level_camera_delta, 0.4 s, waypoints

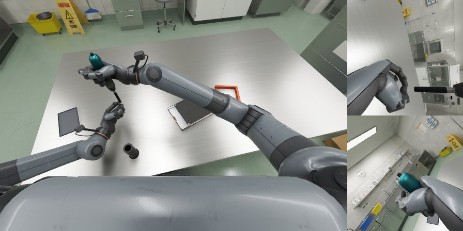R -272 290 288, -74 -1 -67, -67 -2 74, 0, tips 38 59 105, 24 38 69, 6 37 69, -13 33 63. L -225 482 338, 73 -23 64, 49 -48 -73, 0, tips 17 -42 107, 24 -53 108, 6 -45 65, -13 -42 58. Base. Head 0 60. Camera 611, 0 87 50, 100 0 0

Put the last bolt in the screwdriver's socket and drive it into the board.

R500500500500499499500t499502499i500509488m502507491r501509492 L501498500501500500500t501498499i500503498m500500500r500500499 B500500500 E499500
